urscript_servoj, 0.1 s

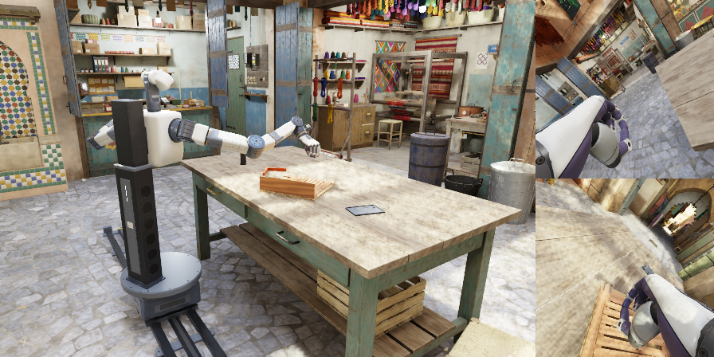R joints 63 49 -32 54 8 -102 77, 578 -672 136, -2 -12 -99, -15 -98 12, 0, tips 18 39 106, 19 52 108, 7 43 71, -10 41 62, -21 40 57. L joints -19 68 49 118 80 -62 2, 479 463 251, 42 -7 -91, -89 16 -42, 0, tips 17 -41 106, 20 -50 107, 7 -44 64, -11 -43 57, -21 -41 52. Torso joints 580. Base. Camera -1234 -1574 609, 80 53 -28, 56 -83 -1
servoj([1.1013, 0.8638, -0.5507, 0.9464, 0.1395, -1.7771, 1.3422]) # right
rq_move(255) # right
set_thumb([0.018, 0.039, 0.106]) # right
set_index([0.019, 0.052, 0.108]) # right
set_middle([0.007, 0.043, 0.071]) # right
set_ring([-0.010, 0.041, 0.062]) # right
set_little([-0.021, 0.040, 0.057]) # right
servoj([-0.3361, 1.1824, 0.8599, 2.0601, 1.4003, -1.0852, 0.0407]) # left
rq_move(255) # left
set_thumb([0.017, -0.041, 0.106]) # left
set_index([0.020, -0.050, 0.107]) # left
set_middle([0.007, -0.044, 0.064]) # left
set_ring([-0.011, -0.043, 0.057]) # left
set_little([-0.021, -0.041, 0.052]) # left
set_torso([0.580])
set_base([0.000, 0.000, 0.0000])

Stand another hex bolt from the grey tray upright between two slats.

servoj([1.1000, 0.8645, -0.5498, 0.9534, 0.1404, -1.7817, 1.3434]) # right
set_thumb([0.018, 0.040, 0.105]) # right
set_index([0.019, 0.051, 0.107]) # right
set_ring([-0.010, 0.041, 0.063]) # right
servoj([-0.3371, 1.1805, 0.8602, 2.0565, 1.4011, -1.0849, 0.0359]) # left
set_thumb([0.018, -0.044, 0.104]) # left
set_index([0.020, -0.047, 0.105]) # left
set_middle([0.007, -0.044, 0.065]) # left
set_ring([-0.010, -0.042, 0.057]) # left
set_little([-0.021, -0.040, 0.053]) # left
set_base([-0.001, -0.001, -0.0009])
